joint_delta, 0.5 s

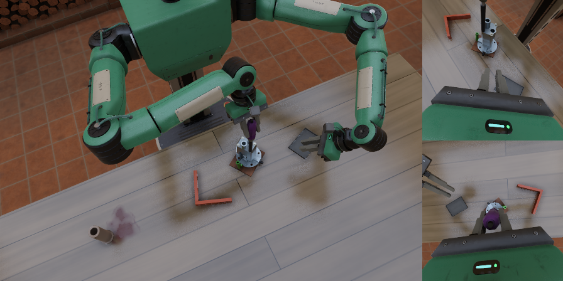R joints 101 12 -86 109 -99 93 -89, 505 61 255, 35 3 -94, 9 -100 0, 28. L joints 92 45 -101 80 138 -90 -102, 584 218 158, -48 -52 -70, -73 69 0, 15. Torso joints 556. Camera 897 -158 1062, -45 10 -88, 39 92 -9

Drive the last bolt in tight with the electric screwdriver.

R497500495501494497502472 L500500500499500500500500
